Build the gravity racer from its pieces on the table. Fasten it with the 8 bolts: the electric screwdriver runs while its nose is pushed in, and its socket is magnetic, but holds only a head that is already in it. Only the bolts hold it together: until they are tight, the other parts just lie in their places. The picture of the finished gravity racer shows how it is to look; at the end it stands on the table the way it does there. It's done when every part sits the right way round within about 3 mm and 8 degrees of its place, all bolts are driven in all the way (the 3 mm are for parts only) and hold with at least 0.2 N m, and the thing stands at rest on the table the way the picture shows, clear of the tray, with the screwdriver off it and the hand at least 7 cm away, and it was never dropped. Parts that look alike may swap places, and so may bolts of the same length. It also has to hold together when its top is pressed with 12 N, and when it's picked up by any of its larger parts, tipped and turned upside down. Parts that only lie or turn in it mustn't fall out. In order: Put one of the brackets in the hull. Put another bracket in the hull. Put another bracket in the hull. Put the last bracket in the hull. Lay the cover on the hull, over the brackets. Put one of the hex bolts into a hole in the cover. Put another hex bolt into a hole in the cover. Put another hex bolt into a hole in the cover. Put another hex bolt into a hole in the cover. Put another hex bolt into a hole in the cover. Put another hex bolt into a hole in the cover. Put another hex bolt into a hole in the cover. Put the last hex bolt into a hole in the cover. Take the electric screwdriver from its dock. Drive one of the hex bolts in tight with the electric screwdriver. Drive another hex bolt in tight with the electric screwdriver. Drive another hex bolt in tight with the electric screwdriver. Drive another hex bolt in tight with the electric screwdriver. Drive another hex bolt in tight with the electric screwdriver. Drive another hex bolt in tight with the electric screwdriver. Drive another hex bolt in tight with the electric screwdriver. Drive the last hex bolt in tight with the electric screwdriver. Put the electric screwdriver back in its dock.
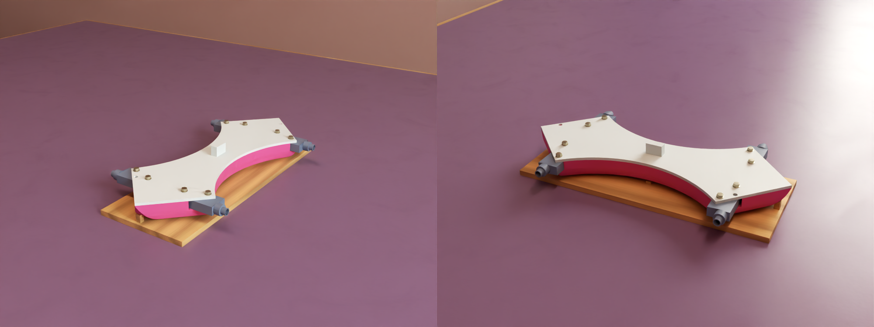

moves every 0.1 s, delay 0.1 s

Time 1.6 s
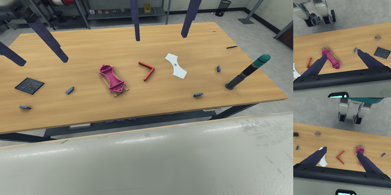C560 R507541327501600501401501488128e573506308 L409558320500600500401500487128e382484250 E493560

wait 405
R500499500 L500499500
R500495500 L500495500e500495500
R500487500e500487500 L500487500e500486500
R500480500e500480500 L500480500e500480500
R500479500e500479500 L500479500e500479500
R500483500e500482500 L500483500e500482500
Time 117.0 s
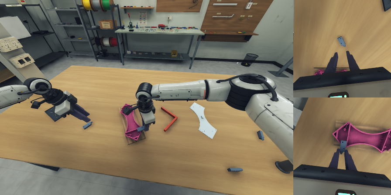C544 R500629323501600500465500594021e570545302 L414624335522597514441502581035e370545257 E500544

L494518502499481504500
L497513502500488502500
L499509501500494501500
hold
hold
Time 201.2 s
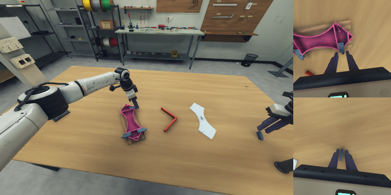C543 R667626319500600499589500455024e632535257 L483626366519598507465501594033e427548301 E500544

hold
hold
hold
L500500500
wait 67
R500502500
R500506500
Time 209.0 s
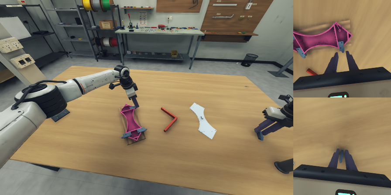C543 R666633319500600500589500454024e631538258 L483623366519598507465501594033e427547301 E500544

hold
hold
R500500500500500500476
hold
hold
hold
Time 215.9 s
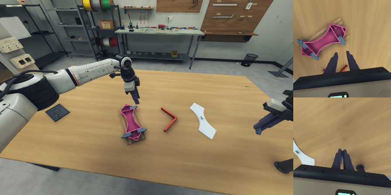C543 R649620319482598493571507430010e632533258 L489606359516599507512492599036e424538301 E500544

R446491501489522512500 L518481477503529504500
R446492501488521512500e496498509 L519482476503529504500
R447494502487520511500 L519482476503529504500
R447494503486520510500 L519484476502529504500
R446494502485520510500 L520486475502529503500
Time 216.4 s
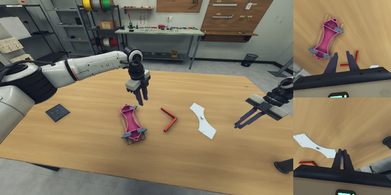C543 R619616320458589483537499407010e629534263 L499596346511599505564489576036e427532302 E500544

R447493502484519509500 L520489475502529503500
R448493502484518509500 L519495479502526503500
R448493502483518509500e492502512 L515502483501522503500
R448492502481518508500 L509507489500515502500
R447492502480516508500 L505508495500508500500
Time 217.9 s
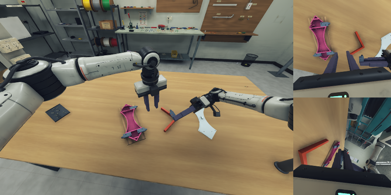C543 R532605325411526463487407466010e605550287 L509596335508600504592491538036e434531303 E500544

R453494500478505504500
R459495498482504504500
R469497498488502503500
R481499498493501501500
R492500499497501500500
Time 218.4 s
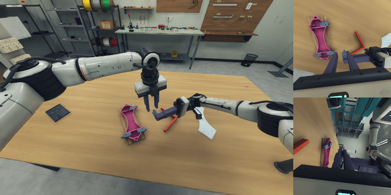C543 R513603325408510463491401495010e597556291 L508596335508600504592491538036e434531303 E500544

R498500499
hold
hold
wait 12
L500503500
L501506500
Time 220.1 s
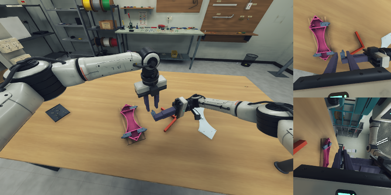C543 R511603324408510463491400496010e596556291 L508596335508600504592491538036e434531303 E500544

L501510500500501499500
L501513500499501499500
L500513500
L501511500
L501508501
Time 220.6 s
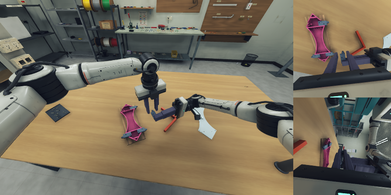C543 R511603324408510463491400496010e597556291 L509601335509600503592491537036e434534303 E500544

L500506501
hold
L500501500
L500500500500500500477
hold
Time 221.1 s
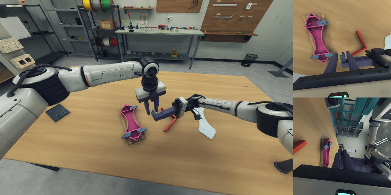C543 R511603324408510463491400496010e596556291 L509604335509600503592491537036e434535303 E500544

hold
hold
hold
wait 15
R501500501500500500515
R501500501500500500514
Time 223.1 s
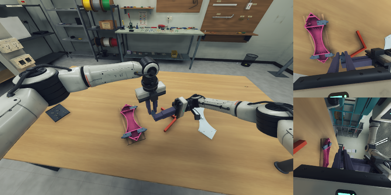C543 R511603324408510463491400496010e596556291 L509604335509600503592491537021e434535303 E500544

hold
hold
hold
R502500500 L498500499
R505500502 L494500497
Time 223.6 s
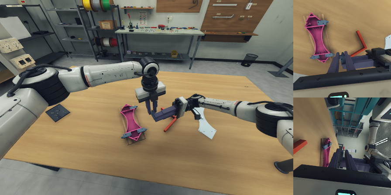C543 R512603325408510463491400496024e596556291 L508604335509600503592491537021e433535303 E500544

R512499505501500500500 L485502495500496500500
R518499508502500499508 L475504493499490500500
R526500510506499496500 L467505496498482500500
R533502511512498493500 L462506501497475501500
R538506512518497490500e512477500 L459508507497471502500
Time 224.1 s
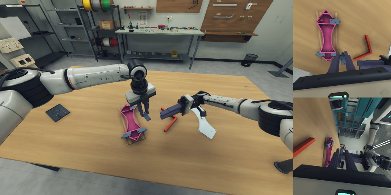C543 R522603329408516463487401489031e597555291 L496606333508600503582491556021e423536301 E500544

R541509511523495486500 L459509514497470502500
R542510511526493484500 L460509519497469501500
R543510511526491484500 L461509520498469501500
R545510510525489483500 L461509521499469502500
R546510510524488482500 L462510523499469502500
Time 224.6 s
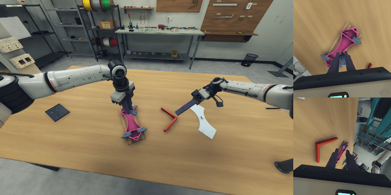C543 R548608335425560470466427440032e607537288 L471611343504600502531497595021e409538296 E500544

R546510511523486482500 L464511523498469502500
R546510512522485482500 L465513522499469502500
R546511511520484481500 L470518519500471502500e498503498
R545510509518483480500e508485492 L476523515500474502500
R545511509517482480500 L484522509500481501500
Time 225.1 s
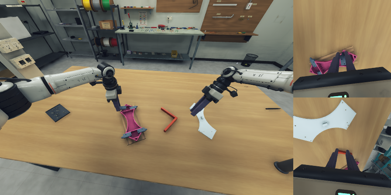C543 R571613340456588482469466411032e612528284 L455619354500600500479500598021e407541295 E500544

R545512509515481479500 L492518504500489501500
R539514509513482480500e506498494 L497509502501495501500
R531521508511484482500
R521522506508488486500e503509498 L501501500500500500500
R510517503504493491500 Le501497501
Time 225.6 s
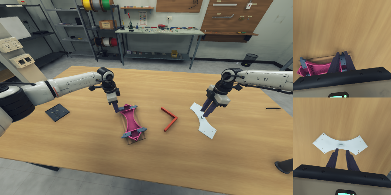C543 R592621345494600498495497400032e616525281 L451625355499600501464499593021e407544295 E500544

R504511500502497495500
hold
hold
R500500500
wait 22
L500502500
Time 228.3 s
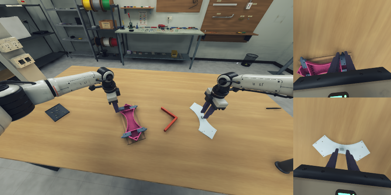C543 R593625345500600500500500400032e616527281 L451625355499600500465499594021e408543295 E500544

L500505499500500499500
L500507499
L500509499
L501508499
L501506499
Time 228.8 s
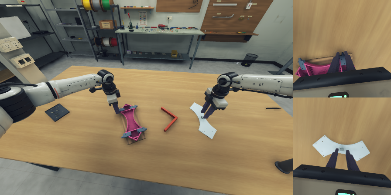C543 R593625345500600500500500400032e616527281 L452628355500600500465500594021e408545295 E500544

L501503499
hold
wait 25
L500501499499501500515
L500501499499501500512
L500501499500500500500
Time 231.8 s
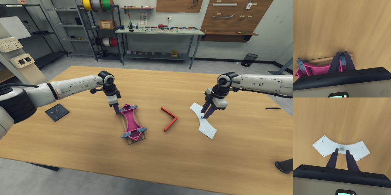C543 R593625345500600500500500400032e616527281 L452629355500600500465500594021e408545295 E500544

hold
hold
hold
hold
hold
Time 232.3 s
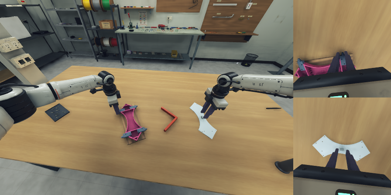C543 R593625345500600500500500400032e615527281 L452629354500600500465500594029e408545295 E500544

L500498500
L500493501
L500488501
L501486500
L501488500
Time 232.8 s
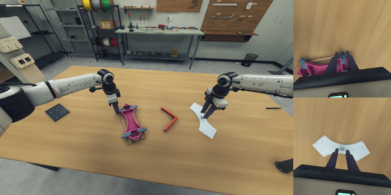C543 R593625345500600500500500400032e616527281 L452626354500600500465500594033e407544295 E500544

L500493500
hold
hold
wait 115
R500501500
R501506500
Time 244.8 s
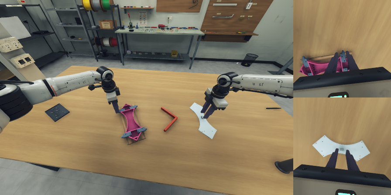C543 R593625345500600500500500400032e616527281 L452623354500600500465500594033e407542295 E500544

R501510500
R501513500
R500514501
R500512501
R500507501
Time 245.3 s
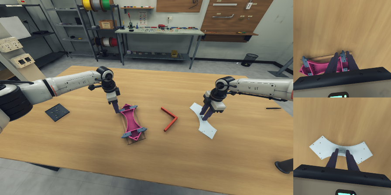C543 R593631345500600500500500400032e615530282 L452623354500600500465500594033e407542295 E500544

R500503500
R500501500
hold
R500500500500500500478
hold
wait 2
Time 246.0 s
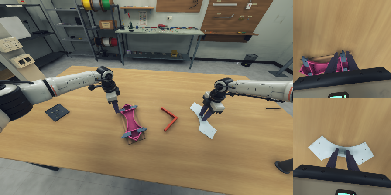C543 R593633345500600500500500400032e614531283 L452623354500600500465500594033e407542295 E500544

hold
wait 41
L500499500
R500497500 L500495501
R501492500 L500489501
R501485501 L500481501
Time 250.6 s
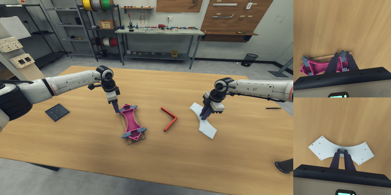C543 R594632345500600500500500400017e614530282 L452622355500600500465500594033e407542295 E500544

R500481501 L500476500
R499478500 L500478500
R499476499 L500484499
R500471500 L500492499
R500468500
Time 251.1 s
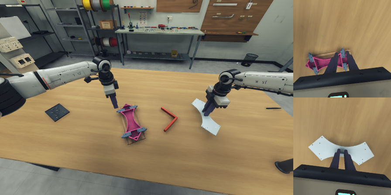C543 R594618345500600501500501400017e617524279 L452611355500600500465500594033e405537295 E500544

R500474500
R500482500
R500491500
hold
hold
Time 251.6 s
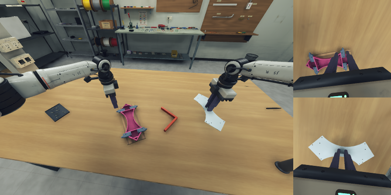C543 R593610345500600500500500400017e617521278 L452611355500600500465500594033e406537295 E500544

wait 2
R499500501 L499500500 B499500502
R496500502500499500500 L497500499 B498500508
R492500505500498500500 L491500497500498500500 B496500516
R487499509500497500500 L486500495500497499500 B495500525
R484499510500497500500 L483500494500497499500 B493500532
R483500510501497500500 L483500494500496500500 B491500539
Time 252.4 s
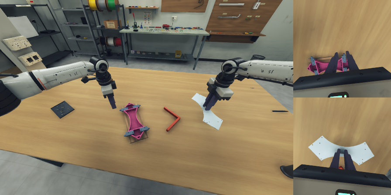C544 R582615350499600500504500400017e606527285 L441616353501600500462500592033e393542290 E500544

R484500510501497500500 L484500493500496500500 B489499546
R485499509501497500500 L485499493500497500500 B488499553
R485499508500497500500 L485500494500497500500 B487499559
R485500508500497500500 L486500494500497500500 B486499564
R486500507500497499500 L487500494499498500500 B485499569
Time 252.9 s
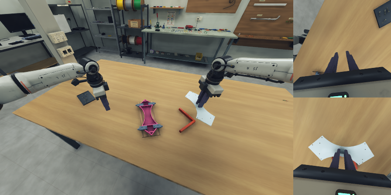C544 R571617353499600500514500401017e599529290 L430618343501600501452500588033e386544275 E500544

R489499506501497499500 L489500494499498500500 B484499573
R491499505501498500500 L491500495500498500500 B483499576
R492500504 L492499496 B482499578
R493500503500499500500 L494499497500499500500 B482499580
R495500502 L496500498 B482499580
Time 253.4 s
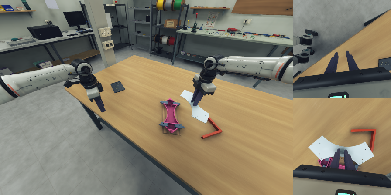C544 R565615356500600500519500402017e594528294 L424616338501600501448500585033e383542268 E500544

R497500502501499500500 L498500499500499500500 B482499580
L499500499 B482498580
R501499500 L501500500 B482498578
R503499499 L503500501 B483499576
R505500497500501500500 L504500502499501501500 B484499572
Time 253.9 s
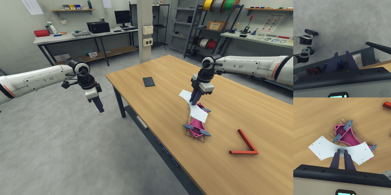C544 R563614360500600501520501402017e594527297 L423616341501600501447500585033e382542272 E500544

R506500497500502500500 L505500503 B485499568
R508500496 L508499503500502500500 B486499564
R510500495500502501500 L509499504 B487499559
R511500494 L510500505500502500500 B488500552
R513500493500502500500 L512500505500503500500 B490500546
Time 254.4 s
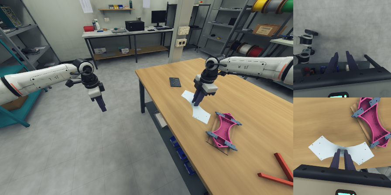C544 R570612359499600501515501401017e600525294 L429614348501600500451500587033e387540282 E500544

R514500493500503500500 L513500506500503500500 B491500539
R515500492500503500500 L514501506500503501500 B493500531
R516500491500503500500 L516500506500503501500 B495500524
R516500491500504500500 L517500507500503500500 B496500516
R516500490499504500500 L517500507500503500500 B498500508
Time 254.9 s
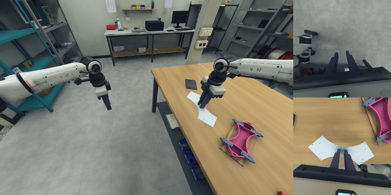C544 R583613350500600501507501400017e609525283 L441615350500600500459500591033e396541289 E500544

R516499489500503500500 L517500506500503500500 B502500502
R514500491500503500500 L514500506500503500500 B509500500
R510501495 L510500504500502500500 B518500500
R504501498 L504501503 B528500500
R501501499 L501501502 B536500500
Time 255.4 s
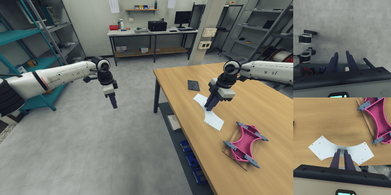C544 R591613346500600501500501400017e615525279 L450614355500600500464500593033e403541296 E500544

B543500500
B550500501
R500500501 B555500501
L500501501 B560500500
B564500500
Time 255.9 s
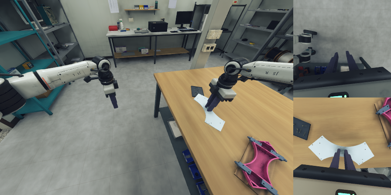C544 R594613346500600501500501400017e618525279 L453614356500600500465500594033e406541296 E500544

L500500500500501500500 B566500500
L500501500 B567500501
B568500501
L500500500 B567500500
B564500500
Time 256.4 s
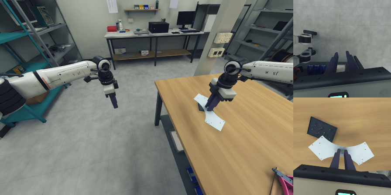C544 R593617350500600500502500400017e618529286 L451618357500600500464500593033e405545301 E500544

B560500500
B556500501
B550500501
B543500500
B536500500
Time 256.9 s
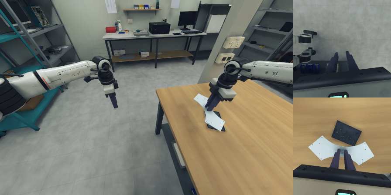C545 R591618351500600500500500400017e615530285 L450620360500600500465500594033e403546302 E500544

B528500500
B520500500
B511500500
B503500499
R503499497501501500500 L503499500 B499500494
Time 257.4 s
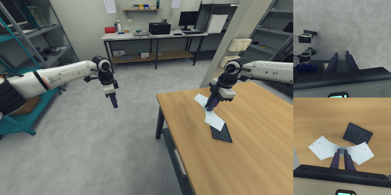C544 R591615344500600500500500400017e616527276 L450617353500600500465500594033e404543293 E500544

R507499494501502500500 L508499502500501500500 B500500485
R512500492500503501500e507497491 L513500504500503500500 B501500477
R515501490499503501500 L516501505500503500500e514497506 B502500470
R515499489500503500500e510499488 L517500505500503500500 B502500462
R515500488500503500500 L517500505501504500500 B502500455
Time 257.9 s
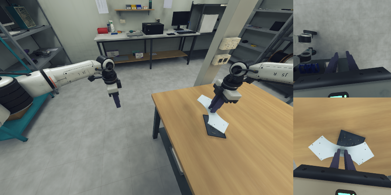C544 R601617336499600501493501400017e623528265 L460618355501600500471501596033e414545299 E500544

R515501488499503500500 L516501504500503500500 B502500449
R513498490500503500500 L515498505501503500500 B502500443
R511500490500503500500 L514499503501503500500 B502500437
R511500490500503500500 L513500503500502500500 B502500433
R510500491 L512500503500502500500 B502500429
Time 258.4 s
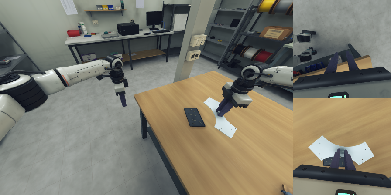C544 R611617329500600501485501401017e629529255 L473619360501600500480500598033e425546306 E500544

R509500492500502500500 L511500502501502500500 B502500425
R508500493500502500500 L509499502501502500500 B503499422
R506500494499502500500 L508500502 B503499420
R504500496 L506500501500501500500 B503500420
R502499498 L503500500 B502500420
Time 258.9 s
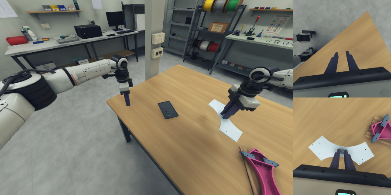C544 R613617322499600501483500401017e629529252 L475618355501600500481500598033e425545299 E500544

R500499499 B502500420
B503500421
R499500501 L499500500 B503500423
R497500503 L496500500 B502500426
R496500504500499499500 L494500499501499500500 B502500430
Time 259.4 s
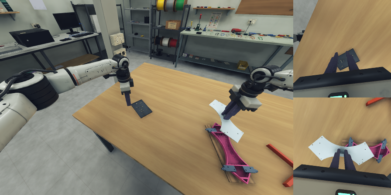C544 R617614321499600500481500402017e632527247 L480616358501600500484501599033e431543304 E500544

R494499505 L493500498501498500500 B502500434
R492499507500498500500 L491500498500498500500 B502500439
R492500508500497500500 L489500498500498500500 B502500445
R491500508500498500500 L488500498500498500500 B502500452
R488499509500498500500 L487500497500497500500 B502500458
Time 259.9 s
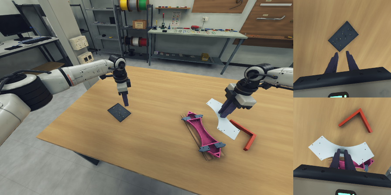C544 R612615329500600500486500401017e630527257 L473616358500600500479500598033e424543302 E500544

R487499510500497500500 L486500496500497500500 B501500465
R487500511500497500500 L485500496500497500500 B501500472
R486500511501497500500 L484500496500497500500 B501500480
R485500512501496500500 L483500495500497499500 B500500488
R485500512500496500500 L482500495500497499500
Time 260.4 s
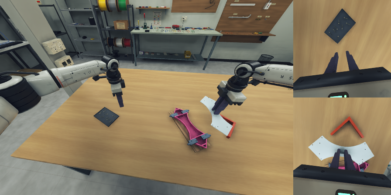C544 R604615340500600501496501400017e626527272 L463616355500600500469500595033e415543295 E500544

R485499511500497500500 L483500495500497500500
R488499508500498500500 L488500496499497500500
R494500504 L494500497
R498500502 L497500499e498496499
hold
